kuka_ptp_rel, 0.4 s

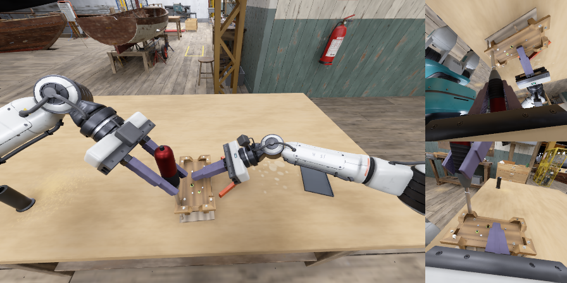R joints 64 39 -84 95 -53 39 -70, 445 42 847, -5 89 -46, 100 5 0, 0. L joints 68 53 -59 115 -61 78 129, 348 74 971, -25 -67 -70, 94 -35 1, 36. Torso joints 303. Base. Camera 152 -3 1277, 73 -2 -68, -3 -100 0

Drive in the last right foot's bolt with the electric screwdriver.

R: PTP_REL {A1 -0.06, A2 -0.01, A3 0.02, A4 -0.07, A5 0.03, A6 0.02, A7 -0.09}
L: PTP_REL {A1 1.59, A2 -0.90, A3 0.46, A4 -0.30, A5 0.74, A6 0.76, A7 1.59}
L: GRIP(0.0)
